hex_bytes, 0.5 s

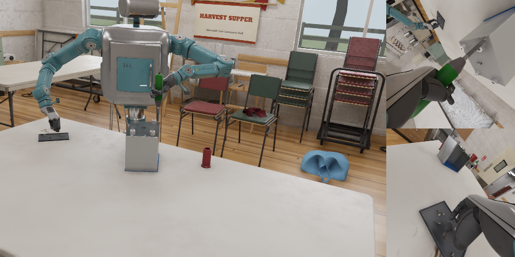R -682 673 1723, 5 100 -5, 67 -7 -74, 3, tips 18 34 106, 18 60 107, 7 44 74. L -131 381 1523, -7 19 -98, 97 -20 -11, 0, tips 18 -62 117, 21 -67 124, 5 -38 120. Base. Camera 1459, 2 33 94, 100 -7 0

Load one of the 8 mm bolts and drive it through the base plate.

800800800800800800F8980080080080080080080080080080D7EC7FA800800800FFF8008008008008008008008047F3800800800
